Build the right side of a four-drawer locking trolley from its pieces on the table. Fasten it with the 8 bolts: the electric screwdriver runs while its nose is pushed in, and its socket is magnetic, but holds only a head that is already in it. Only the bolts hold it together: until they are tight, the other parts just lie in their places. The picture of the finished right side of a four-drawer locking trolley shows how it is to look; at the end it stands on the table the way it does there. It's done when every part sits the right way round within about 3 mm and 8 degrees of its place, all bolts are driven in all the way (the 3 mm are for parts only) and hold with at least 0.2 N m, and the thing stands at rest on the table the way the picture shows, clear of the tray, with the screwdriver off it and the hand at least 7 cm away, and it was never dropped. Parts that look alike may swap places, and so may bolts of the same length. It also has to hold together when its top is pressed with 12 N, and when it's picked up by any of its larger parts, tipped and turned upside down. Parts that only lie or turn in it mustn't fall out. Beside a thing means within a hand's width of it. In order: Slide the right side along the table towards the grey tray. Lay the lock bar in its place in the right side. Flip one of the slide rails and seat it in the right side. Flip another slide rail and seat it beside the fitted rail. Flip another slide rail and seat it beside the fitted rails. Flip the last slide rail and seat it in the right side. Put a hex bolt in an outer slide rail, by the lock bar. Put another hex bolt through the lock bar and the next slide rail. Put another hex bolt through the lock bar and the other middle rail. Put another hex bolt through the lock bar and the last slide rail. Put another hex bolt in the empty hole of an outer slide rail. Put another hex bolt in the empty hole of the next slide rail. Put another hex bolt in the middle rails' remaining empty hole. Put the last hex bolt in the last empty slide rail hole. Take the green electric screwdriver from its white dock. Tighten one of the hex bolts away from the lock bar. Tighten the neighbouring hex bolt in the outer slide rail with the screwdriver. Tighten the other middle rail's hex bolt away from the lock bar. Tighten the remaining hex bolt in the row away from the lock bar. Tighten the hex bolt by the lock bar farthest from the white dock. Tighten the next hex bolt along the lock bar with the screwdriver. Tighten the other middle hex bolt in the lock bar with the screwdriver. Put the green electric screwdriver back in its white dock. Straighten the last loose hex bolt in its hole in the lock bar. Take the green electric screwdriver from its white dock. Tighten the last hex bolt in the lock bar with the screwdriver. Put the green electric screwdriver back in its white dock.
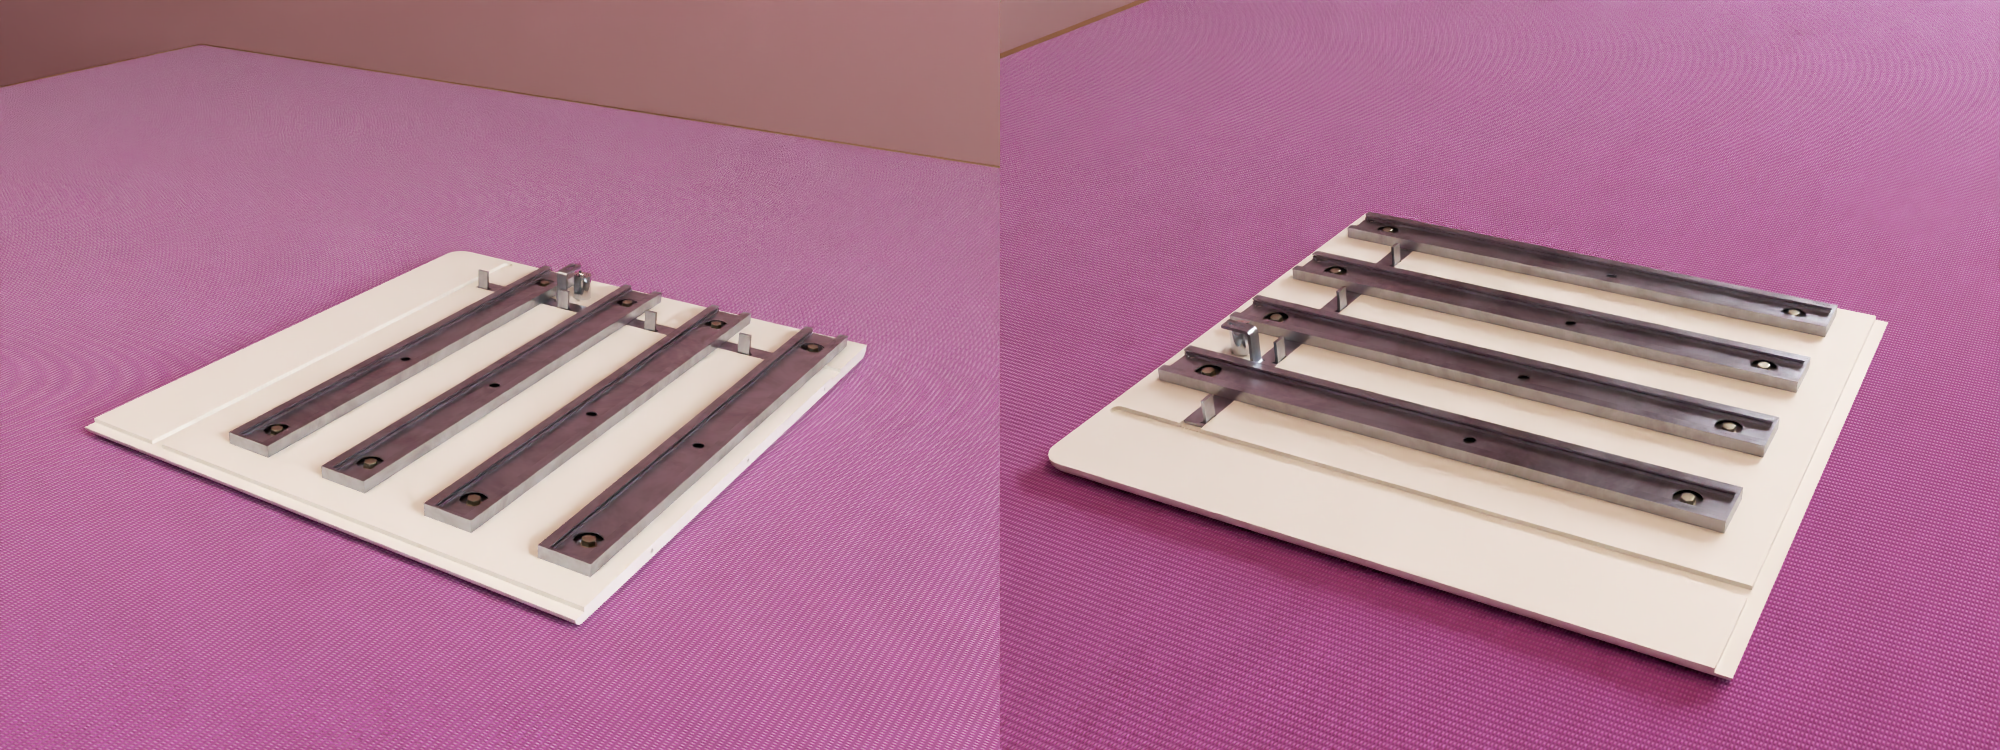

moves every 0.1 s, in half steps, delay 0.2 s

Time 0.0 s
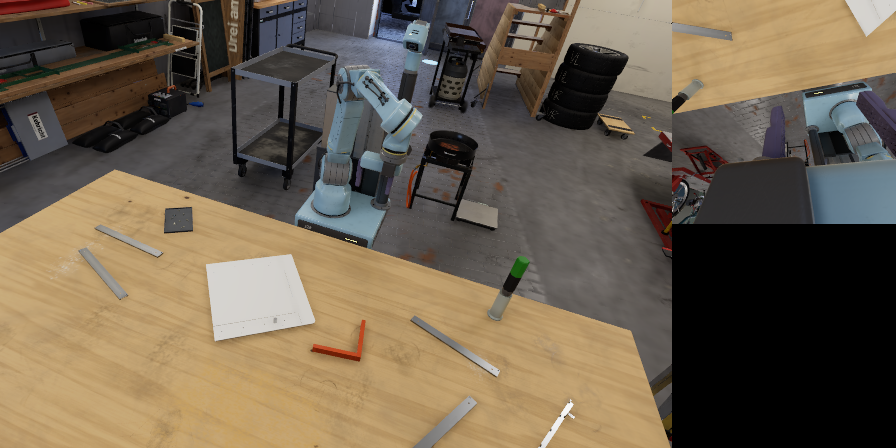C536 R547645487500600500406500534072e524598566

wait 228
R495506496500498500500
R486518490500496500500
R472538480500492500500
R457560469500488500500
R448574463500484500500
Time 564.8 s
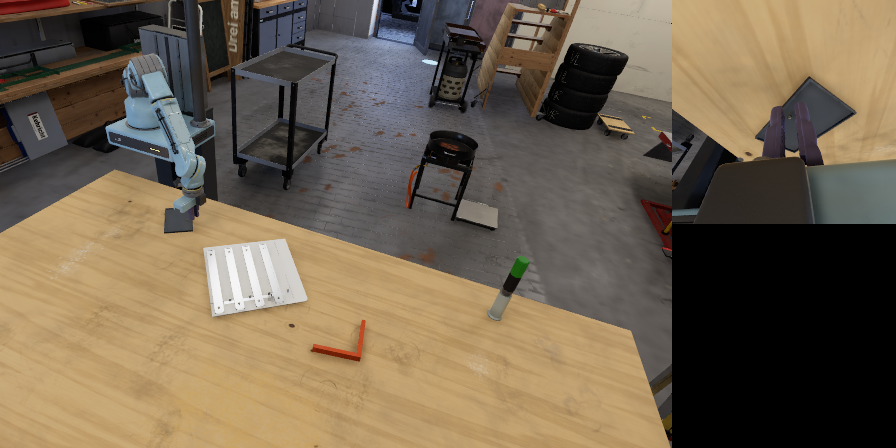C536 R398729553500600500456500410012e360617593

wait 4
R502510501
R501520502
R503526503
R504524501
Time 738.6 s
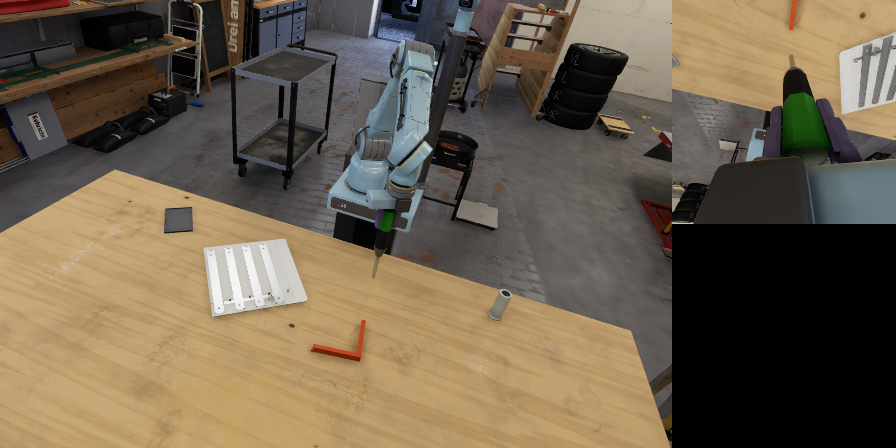C536 R557654462500600499402500482032e561571538

R605496511
R609496510
R607498511
R604500512
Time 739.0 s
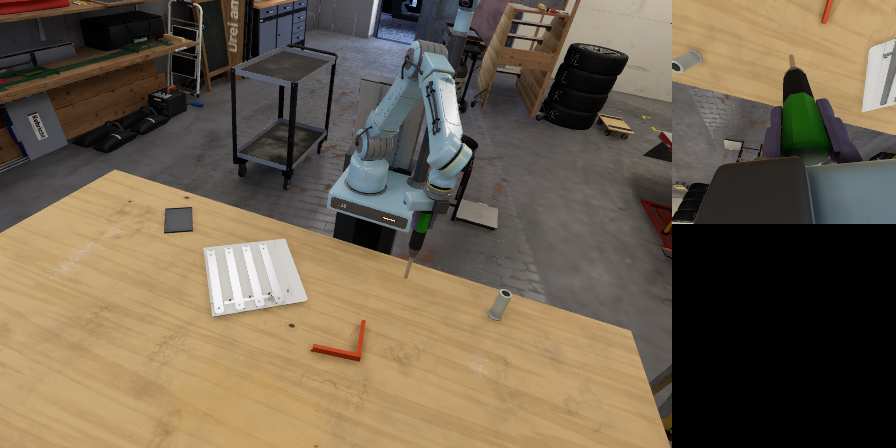C536 R577654464500600499402500482032e568571539

R606500513
R605498511e551516502
R607498511
R607500509
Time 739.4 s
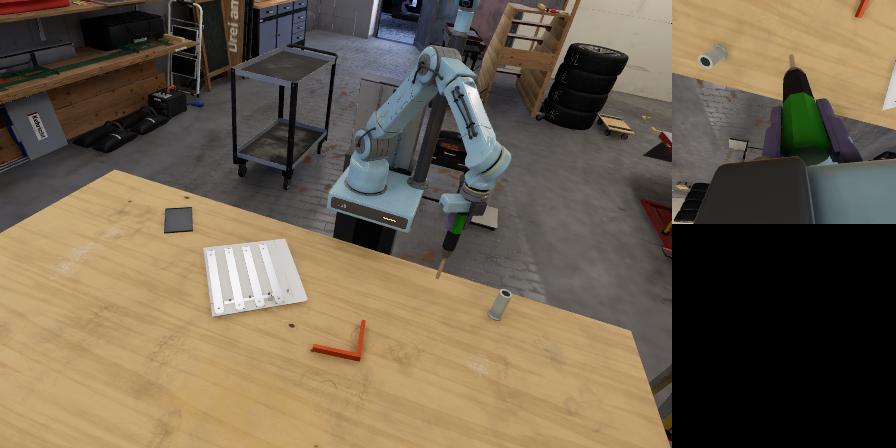C536 R601654467500600499402500482032e578573540

R606498509
R608498507
R607498509
R606500509
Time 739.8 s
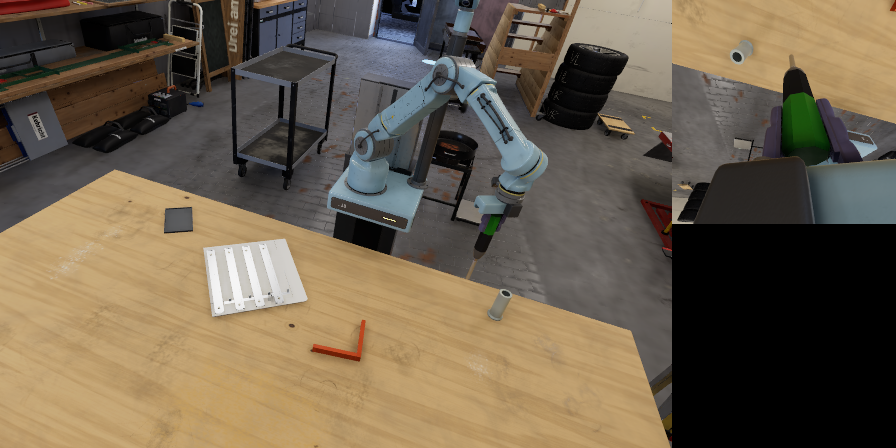C536 R627654469500600500402500482032e592580538

R602500508
R586500505
R563498505
R540496505
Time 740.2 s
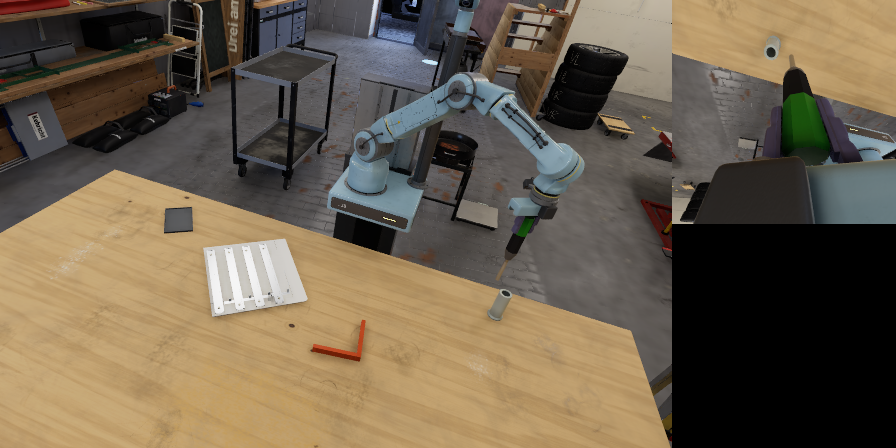C536 R650655471500600500402500482032e604589536

hold
R502498501
hold
hold
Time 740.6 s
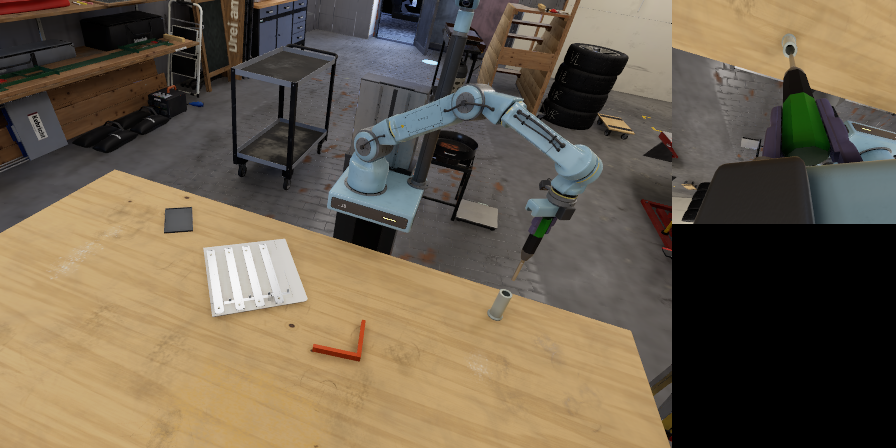C536 R657654472500600499402500482032e607592536

hold
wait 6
R500502500
R500518500
R500532500
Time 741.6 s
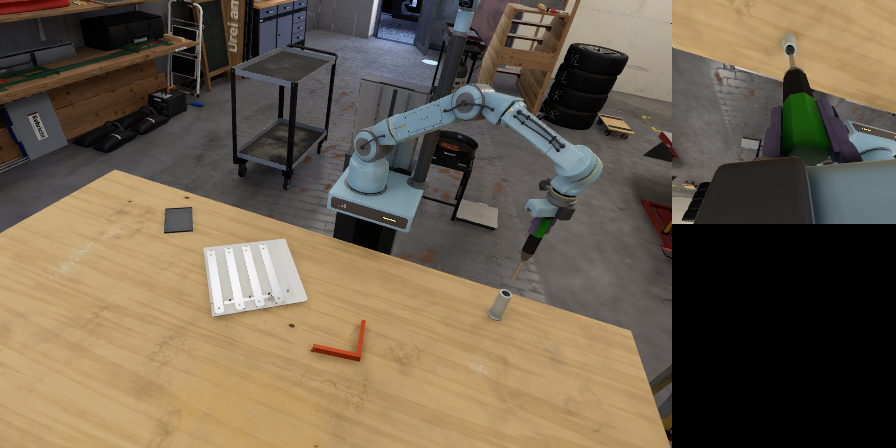C536 R657655472500600499402500482032e607592535

R500536500
R500532500
R500530500
R502528501
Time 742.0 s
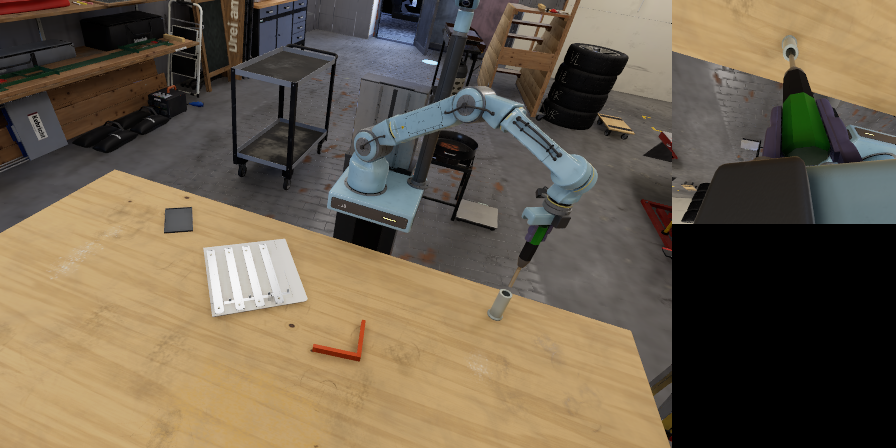C536 R657663472500600499402500482032e608594535

R500526500
R499526502
R499530502
R499536502
